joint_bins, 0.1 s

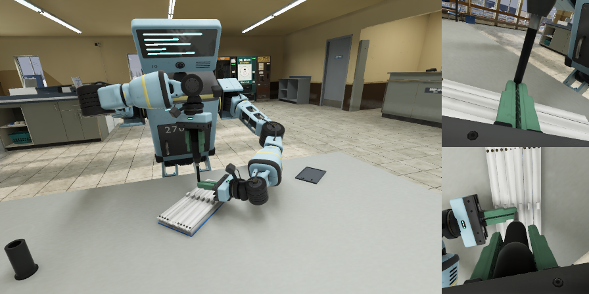R joints 131 12 -86 95 -82 97 119, 469 0 233, 5 -3 -100, -58 -81 0, 34. L joints 97 20 -91 59 -18 86 -108, 473 10 93, -63 -77 -8, -78 63 0, 3. Torso joints 369. Base. Camera 1173 -84 474, -92 23 -32, 25 97 -4

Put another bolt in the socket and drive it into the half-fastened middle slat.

128 128 128 128 128 128 128 1 128 128 128 128 128 128 128 39 128 128 128 128
